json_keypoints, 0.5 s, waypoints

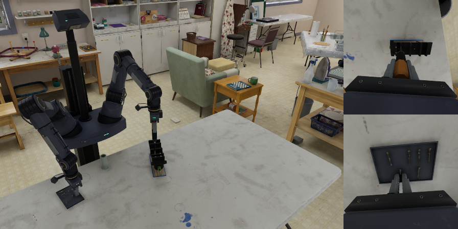R 443 -247 15, 0 1 -100, -99 -12 0, 7. L 521 219 297, -1 0 -100, -86 50 1, 28. Base. Camera 1550 -424 1081, -70 52 -50, 59 81 1
{"right": {"points": [443.1, -247.5, 135.4, 456.7, -245.2, 15.4, 429.6, -248.5, 15.4]}, "left": {"points": [522.0, 218.9, 417.2, 500.3, 231.4, 297.5, 541.6, 207.3, 297.0]}, "base": [0.0, 0.0, 0.000]}

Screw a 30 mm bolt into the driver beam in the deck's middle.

{"right": {"points": [442.0, -247.6, 134.3, 452.0, -245.7, 14.4, 432.0, -248.1, 14.3]}, "left": {"points": [521.3, 219.0, 414.6, 511.9, 224.4, 294.7, 529.2, 214.3, 294.5]}}
